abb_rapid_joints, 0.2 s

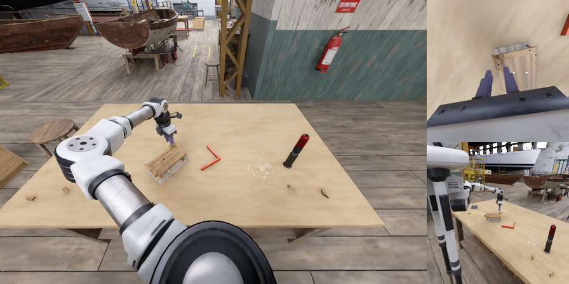R joints -59 100 107 76 76 76 26, 802 240 121, 0 0 -100, -64 -77 0, 25. Torso joints 652. Base. Head 0 46. Camera 251 0 685, 69 0 -72, 0 -100 0
MoveAbsJ [-59.2,99.6,106.9,75.9,76.3,76.2,26.1], vmax, fine, tool0;
g_MoveTo 25.1;
Set_torso [652.1];
Set_base [0.0,0.0,0.0];
Set_head [-0.1,46.1];

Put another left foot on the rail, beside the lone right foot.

MoveAbsJ [-63.1,101.3,106.3,78.0,75.2,76.8,23.8], vmax, fine, tool0;
g_MoveTo 29.1;
